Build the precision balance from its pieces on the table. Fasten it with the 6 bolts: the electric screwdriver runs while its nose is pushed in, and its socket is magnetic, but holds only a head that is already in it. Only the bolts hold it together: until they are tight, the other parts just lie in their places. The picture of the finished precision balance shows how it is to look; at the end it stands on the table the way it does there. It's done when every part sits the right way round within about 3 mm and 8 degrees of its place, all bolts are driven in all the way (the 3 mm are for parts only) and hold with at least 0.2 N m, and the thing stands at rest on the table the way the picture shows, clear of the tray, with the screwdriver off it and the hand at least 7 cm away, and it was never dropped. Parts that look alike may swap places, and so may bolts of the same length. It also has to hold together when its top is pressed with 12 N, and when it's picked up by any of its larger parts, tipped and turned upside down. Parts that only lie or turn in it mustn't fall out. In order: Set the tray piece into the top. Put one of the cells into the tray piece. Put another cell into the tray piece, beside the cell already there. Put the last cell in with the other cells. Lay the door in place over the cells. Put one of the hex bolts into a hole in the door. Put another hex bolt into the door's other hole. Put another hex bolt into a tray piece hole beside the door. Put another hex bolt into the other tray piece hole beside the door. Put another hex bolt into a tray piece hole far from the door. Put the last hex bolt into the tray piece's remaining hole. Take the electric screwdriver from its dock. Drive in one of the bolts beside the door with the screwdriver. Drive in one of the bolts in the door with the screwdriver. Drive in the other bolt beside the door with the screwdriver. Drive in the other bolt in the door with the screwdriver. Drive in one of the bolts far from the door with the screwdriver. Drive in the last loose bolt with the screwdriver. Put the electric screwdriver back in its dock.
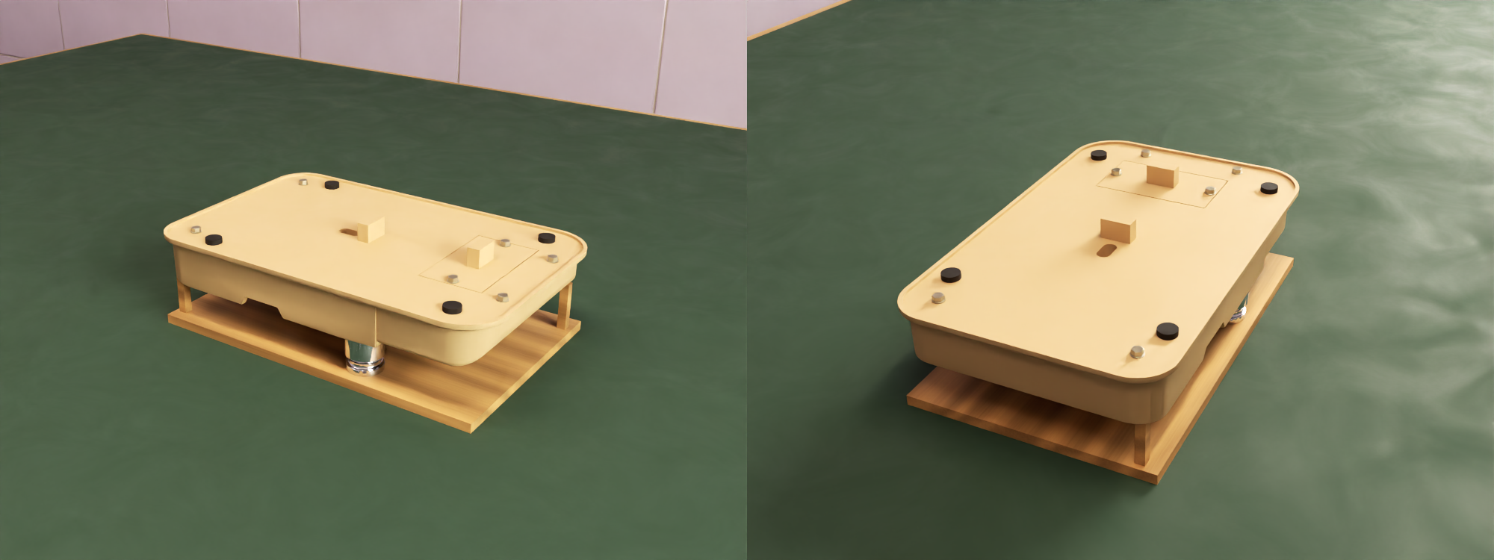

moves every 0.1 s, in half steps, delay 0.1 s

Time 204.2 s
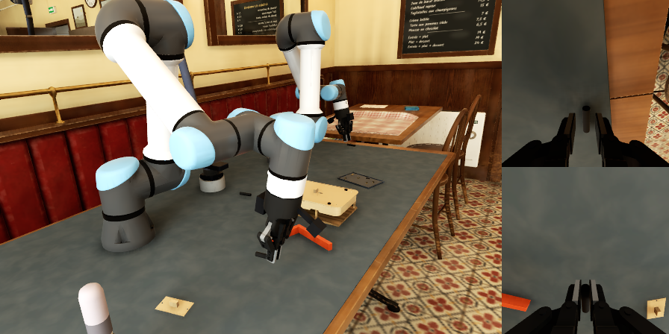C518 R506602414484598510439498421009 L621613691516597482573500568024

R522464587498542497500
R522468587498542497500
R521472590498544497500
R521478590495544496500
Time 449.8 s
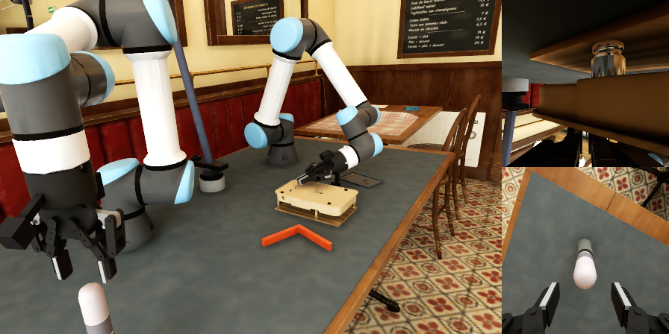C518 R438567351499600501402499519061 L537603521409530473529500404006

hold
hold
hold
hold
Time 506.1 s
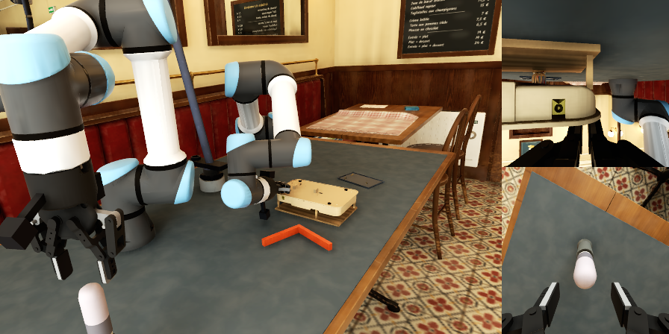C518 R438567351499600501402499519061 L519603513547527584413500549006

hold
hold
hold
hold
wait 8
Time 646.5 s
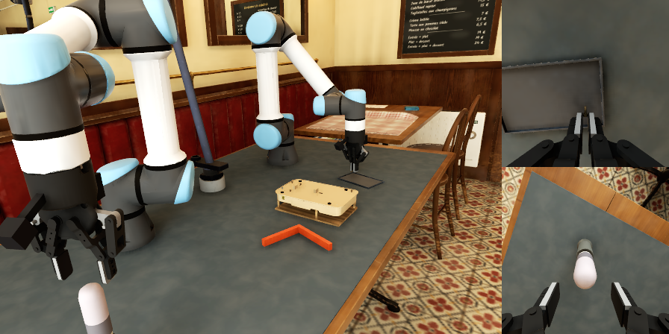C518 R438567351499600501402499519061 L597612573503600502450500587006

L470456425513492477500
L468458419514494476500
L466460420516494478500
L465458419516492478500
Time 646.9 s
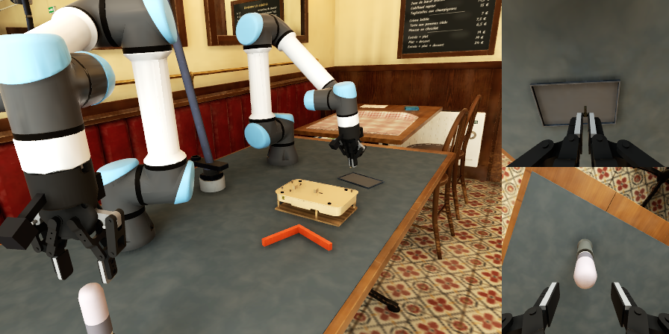C518 R438567351499600501402499519061 L591602558518598512446500584006

L463462420516492478500
L463468420516494478500
L463472420516494478500
L464474417517492477500
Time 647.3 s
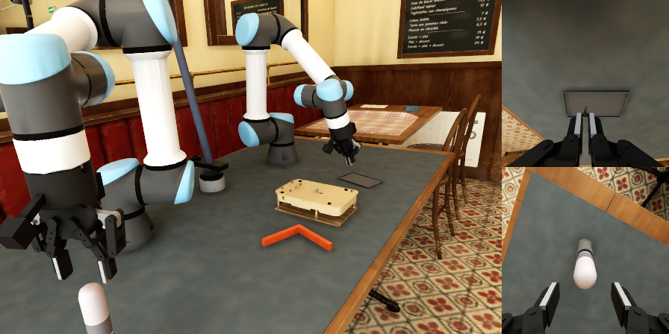C518 R438567351499600501402499519061 L582594540534590525442500581006

L464480417519492475500
L461488414519492475500
L463494413520492477500
L464496411520492477500
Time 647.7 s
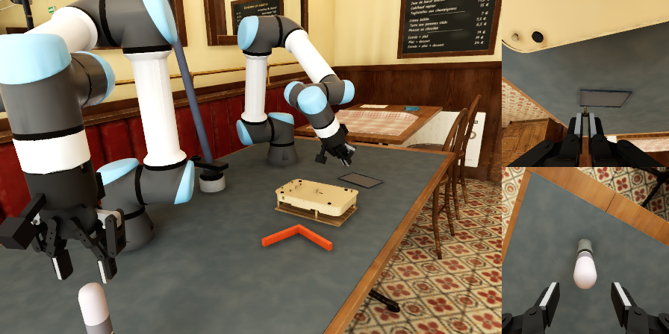C518 R438567351499600501402499519061 L574589521549578539437500578006

L466500413520492477500
L466504413521492478500
L465510416523492477500
L462514415523490477500
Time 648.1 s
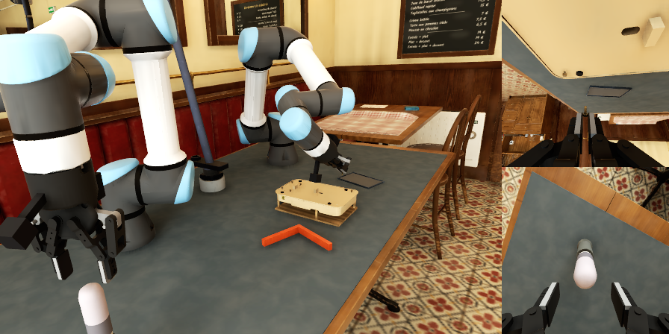C518 R438567351499600501402499519061 L566588502558562552433501574006

L465516416524490479500
L468516416524490479500
L478526439519492483500
L487536464514494489500
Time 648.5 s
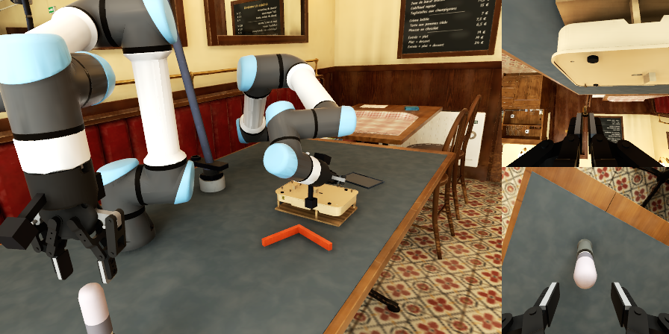C518 R438567351499600501402499519061 L557591482563543564429501570006

L496534485
R500500500 L502528496
L504516499
hold
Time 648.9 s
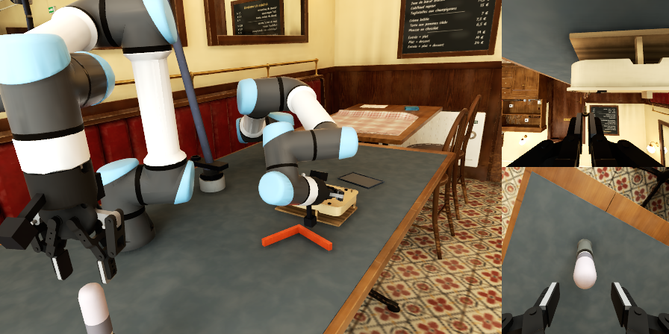C518 R438567351499600501402499519061 L555597477564535568427500568006

R500500500
hold
hold
hold
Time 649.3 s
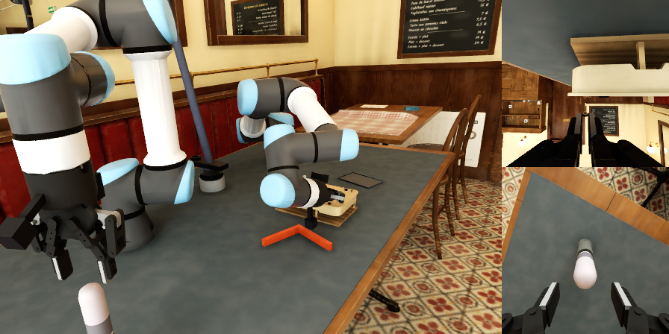C518 R438567351499600501402499519061 L556598477564536568427500568006

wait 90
L500502500
L502506499
L502510499
L500510500
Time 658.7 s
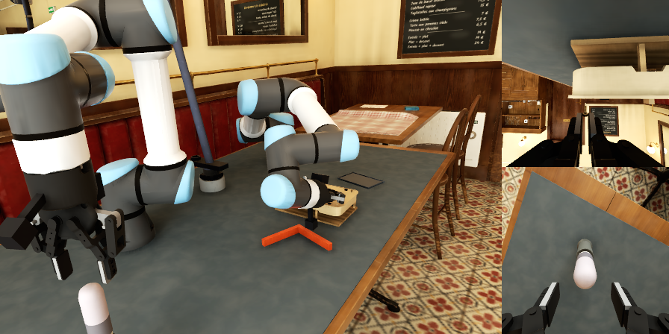C518 R438567351499600501402499519061 L556599477564536568427500568006

L500508500
L499508498
L499508498
hold
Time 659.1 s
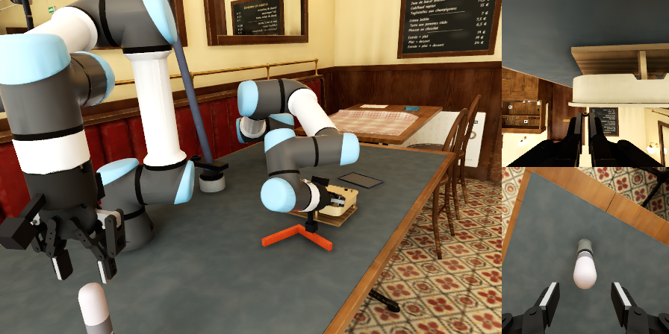C518 R438567351499600501402499519061 L556601477564536568427500568006

L500502500
L500502500
L500504500
L500504500503500498500
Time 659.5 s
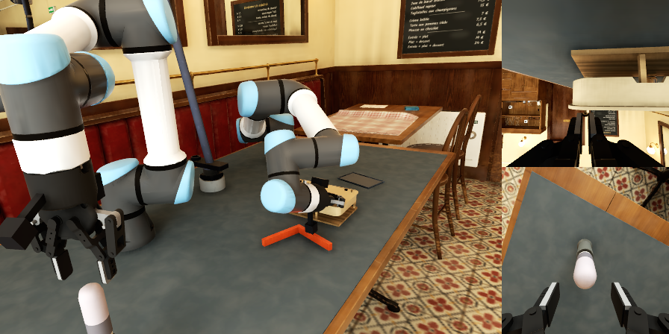C518 R438567351499600501402499519061 L556602477564536568427500568006

L500504500505500494500
L499504498507500492500
L499502498508500494500
L499502498508500494500
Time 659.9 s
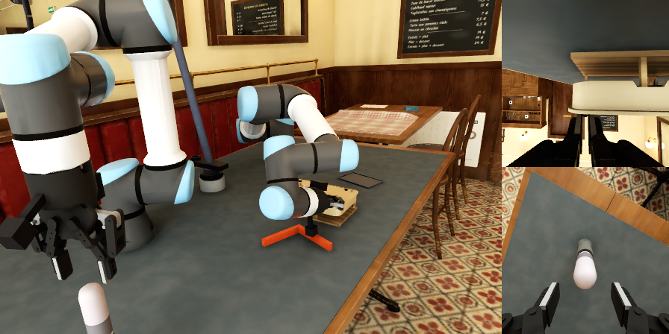C518 R438567351499600501402499519061 L555602477565531570427500568006

L502502499505500494500
hold
hold
L500500500
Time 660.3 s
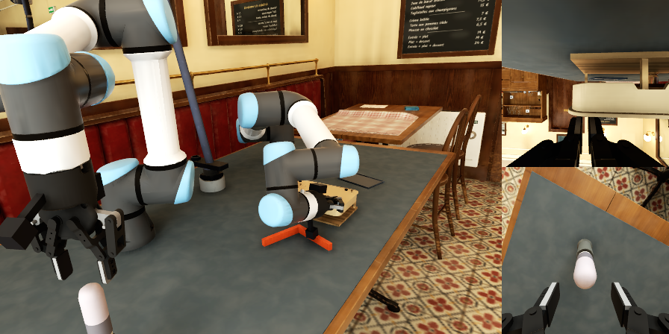C518 R438567351499600501402499519061 L555603477566527571427500568006

hold
hold
hold
hold
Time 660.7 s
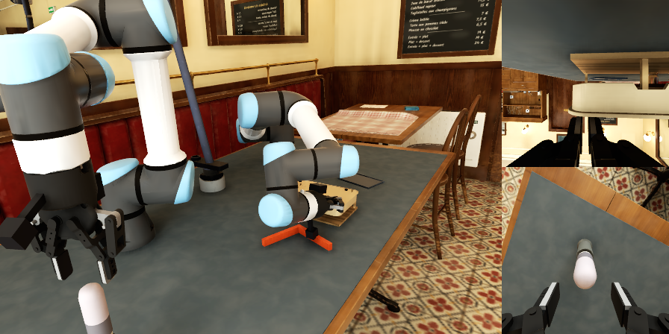C518 R438567351499600501402499519061 L555603477566527571427500568006

hold
hold
hold
hold
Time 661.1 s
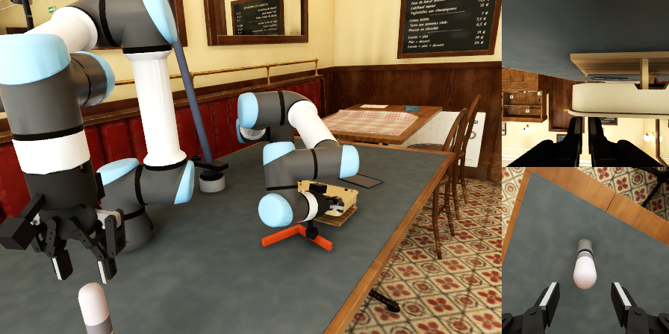C518 R438567351499600501402499519061 L555603477566527571427500568006

hold
hold
hold
hold
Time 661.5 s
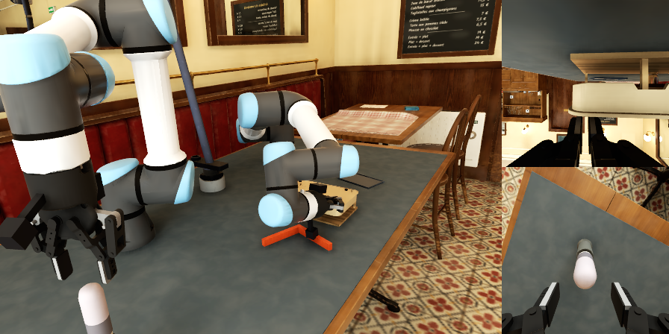C518 R438567351499600501402499519061 L555603477566527571427500568006

hold
hold
hold
hold
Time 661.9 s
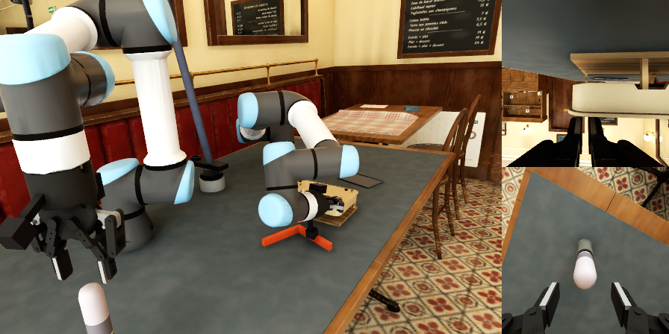C518 R438567351499600501402499519061 L555603477566527571427500568006

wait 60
L500500500500500500514
L500500500500500500505
hold
hold
hold
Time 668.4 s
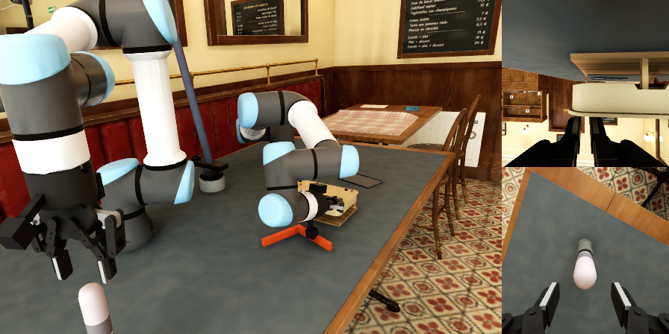C518 R438567351499600501402499519061 L555603477566527571427500568011

R500506500 L500492500
R500516497 L498482501
R500530497 L503468508500498503500
R500542497 L508456517496494505500
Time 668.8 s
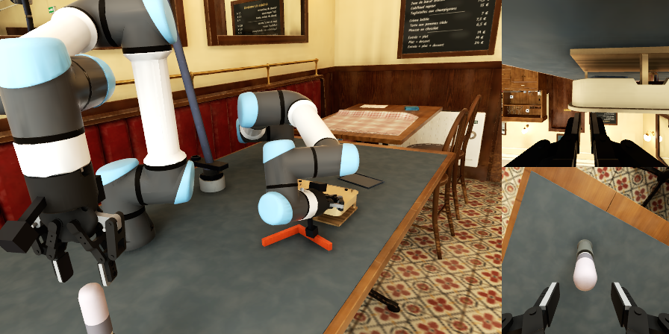C518 R438568350499600501402499519060 L555601477566527571427500568011

R500548497 L521452540492486509500
R500548497 L531456567487478515500
R499540498 L540458581483474518500
R500526500 L541458582481472517500
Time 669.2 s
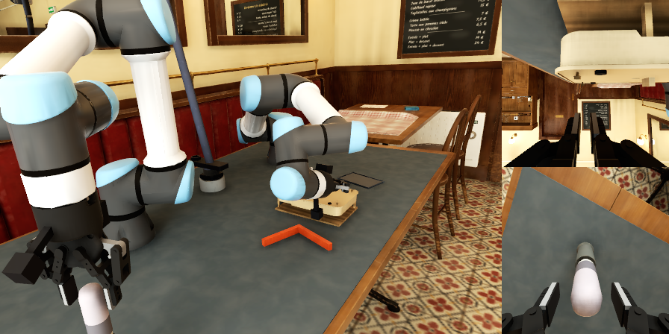C518 R438578350500600502402499519061 L560592486557534575421499561011

R500514500 L540464581479472519500
R500506500498500501460 L541464582478472517500
R500502500500500500460 L540464581478472514500
R500500500500500500460 L540462581478472514500
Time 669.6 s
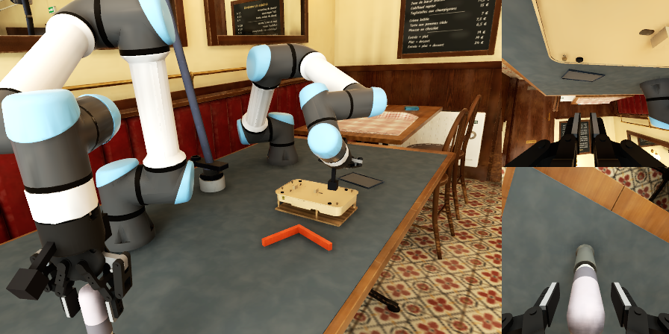C518 R438582350499600501402499519053 L568584504535551578410496544011

R500500500500500500490 L537464577475472514500
R500500500500500500490 L538462579475472514500
R500500500500500500490 L537462577476472511500
L537462577477472510500
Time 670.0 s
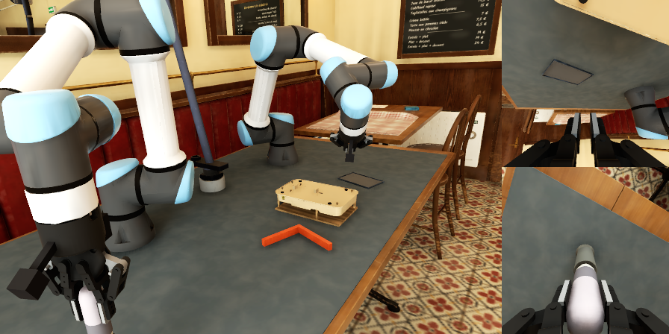C518 R438582350500600501402499519033 L577576522513567573403492525011

L538460579476472508500
L542460581475472507500
L541462579476474506500
L542462581476472506500
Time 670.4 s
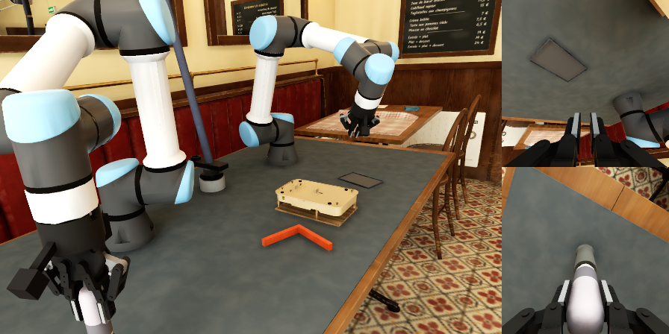C518 R438582350500600501402499519033 L586567539494579561401488505011

L542462581475472504500
L541462579476474501500
L541460582476472501500
L540462578477472500500
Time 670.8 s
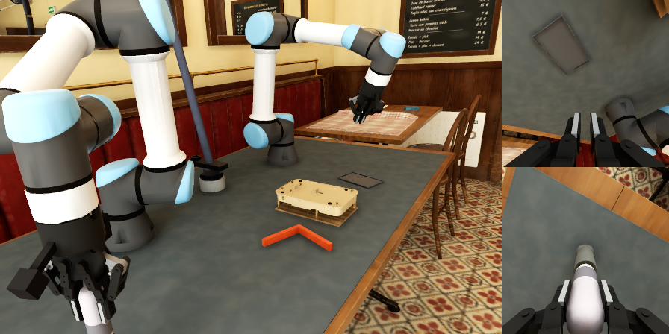C518 R438582350500600501402499519033 L595559557481589542402485487011

L542462581476472498500
L543462578476474498500
L542462577476474496500
L543464575478474494500
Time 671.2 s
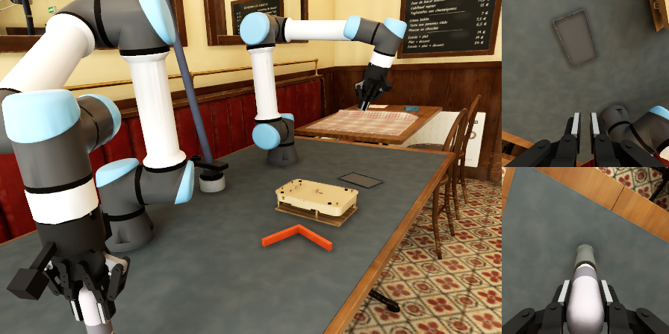C518 R438582350500600501402499519033 L604551575474595519407481470011

L544462577478474494500
L543460578478472494500
L543460578477472493500
L542466574478474492500
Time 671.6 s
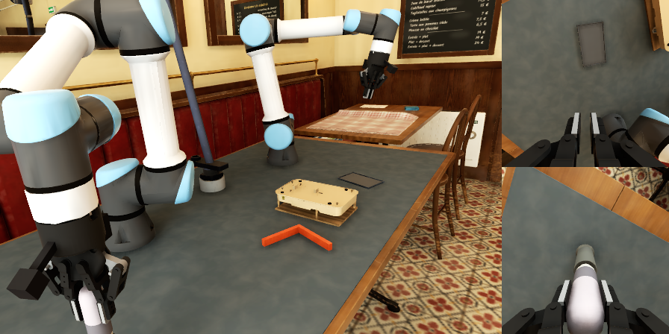C518 R438582350500600501402499519033 L613542592477597497414478455011

L532484561484480492500
L519508538491488495500
L510522520496494498500
L505522506
